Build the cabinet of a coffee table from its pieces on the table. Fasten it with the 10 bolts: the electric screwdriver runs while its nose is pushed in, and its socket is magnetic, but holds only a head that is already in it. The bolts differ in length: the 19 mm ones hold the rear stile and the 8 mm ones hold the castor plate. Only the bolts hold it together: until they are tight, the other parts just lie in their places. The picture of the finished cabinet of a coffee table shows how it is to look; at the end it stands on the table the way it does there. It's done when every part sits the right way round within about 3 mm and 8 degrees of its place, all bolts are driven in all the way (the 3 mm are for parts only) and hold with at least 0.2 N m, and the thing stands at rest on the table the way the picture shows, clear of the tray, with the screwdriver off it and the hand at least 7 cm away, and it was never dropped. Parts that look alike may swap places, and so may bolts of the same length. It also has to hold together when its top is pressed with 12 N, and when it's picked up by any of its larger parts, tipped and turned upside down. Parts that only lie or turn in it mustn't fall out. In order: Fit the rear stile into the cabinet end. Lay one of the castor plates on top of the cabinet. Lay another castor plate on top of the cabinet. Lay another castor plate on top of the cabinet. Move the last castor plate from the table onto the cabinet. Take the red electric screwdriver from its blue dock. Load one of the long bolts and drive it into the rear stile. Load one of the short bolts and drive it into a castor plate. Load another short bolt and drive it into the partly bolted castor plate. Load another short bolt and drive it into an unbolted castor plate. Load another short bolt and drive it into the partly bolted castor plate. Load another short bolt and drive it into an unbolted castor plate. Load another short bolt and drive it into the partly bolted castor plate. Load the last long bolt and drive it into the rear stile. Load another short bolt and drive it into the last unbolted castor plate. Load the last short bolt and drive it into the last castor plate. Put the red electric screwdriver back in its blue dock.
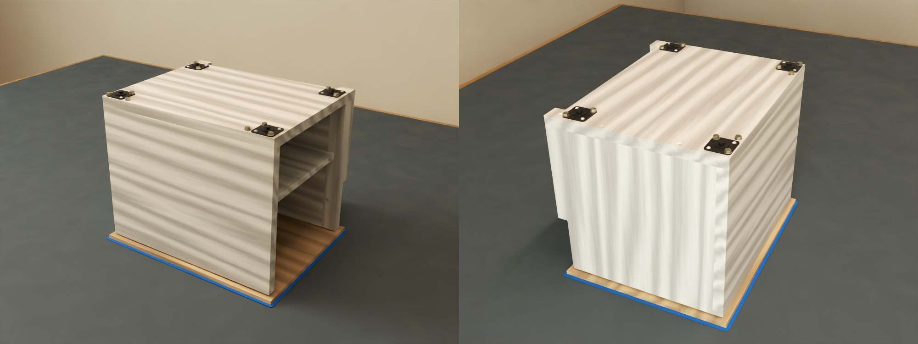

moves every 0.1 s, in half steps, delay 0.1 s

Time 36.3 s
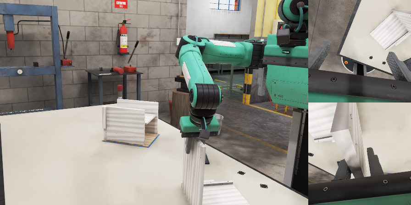C514 R535596464494593537401500484029e538517533 L584541422500600500432500573110e667524406

hold
R501498502500500500471
hold
hold
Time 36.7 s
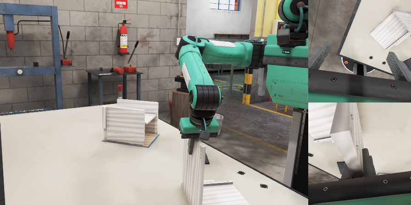C514 R535596464494593537401500484012e538517533 L584541422500600500432500573110e667524406

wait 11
R501494504e504496493
R501488504
R501474504
R501456502
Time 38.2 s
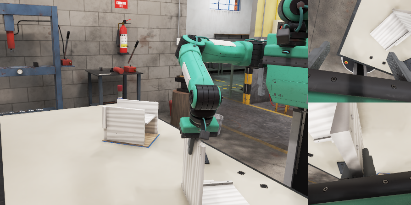C514 R535596464494593537401500484012e538516533 L584541422500600500432500573110e667524405

R502436499
R502428501
R503424503
R501424502
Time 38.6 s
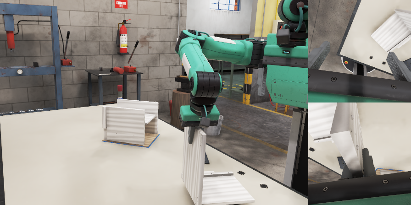C514 R535585464494593537401500484012e538510535 L584541422500600500432500573110e667524405

R501424502
R502422501
R504422501
R504422501
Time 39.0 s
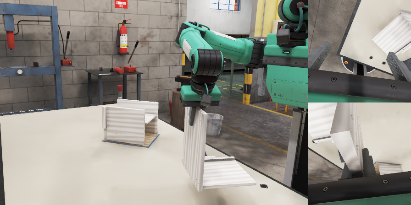C514 R535567464494593537401500484012e539501537 L584541422500600500432500573110e667524405

R502422501e517460493
R502422499e526448490
R502424499
R502424501500500500500e520462492
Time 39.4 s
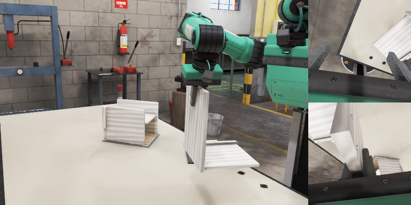C514 R535552463494593537401500484012e543491537 L584541422500600500432500573110e667524406

R501426504e525458492
R501436504e527460492
R503448503
R501462502
